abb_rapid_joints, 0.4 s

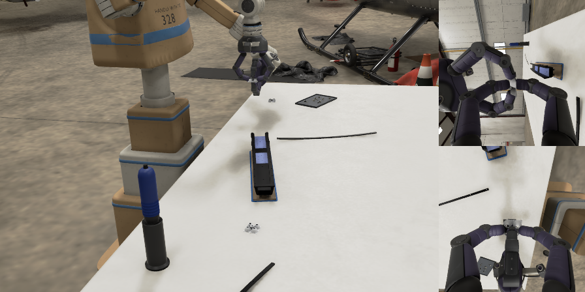R joints 113 9 -117 94 -65 20 -6, 401 -130 173, -1 0 -100, -100 1 1, 22, tips 0 -20 130, 0 19 130. L joints 53 11 -83 69 -8 32 49, 401 -142 182, 0 -100 0, 0 0 -100, 5, tips 0 11 129, 0 -10 129. Torso joints 496. Base. Camera 761 -1589 558, -29 88 -37, 95 29 -6
T_ROB_R: MoveAbsJ [112.8,8.9,-116.9,93.8,-65.5,19.5,-5.6], vmax, fine, tool0;
T_ROB_R: g_MoveTo 21.5;
T_ROB_R: Set_thumb [0.0,-19.5,129.6];
T_ROB_R: Set_index [0.0,18.6,130.0];
T_ROB_L: MoveAbsJ [53.0,10.6,-83.4,68.8,-7.7,31.7,48.7], vmax, fine, tool0;
T_ROB_L: g_MoveTo 5.0;
T_ROB_L: Set_thumb [0.0,11.4,129.4];
T_ROB_L: Set_index [0.0,-10.2,129.2];
Set_torso [496.2];
Set_base [0.0,0.0,0.0];

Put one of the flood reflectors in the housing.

T_ROB_R: MoveAbsJ [112.7,8.9,-116.9,93.7,-65.5,19.5,-5.6], vmax, fine, tool0;
T_ROB_R: g_MoveTo 27.8;
T_ROB_R: Set_thumb [0.0,-23.5,129.6];
T_ROB_R: Set_index [0.0,22.6,130.0];
T_ROB_L: MoveAbsJ [53.0,10.5,-83.4,68.8,-7.7,31.6,48.7], vmax, fine, tool0;
T_ROB_L: g_MoveTo 3.3;
T_ROB_L: Set_thumb [0.0,10.4,129.5];
T_ROB_L: Set_index [0.0,-9.6,129.2];
Set_base [0.0,0.1,0.0];
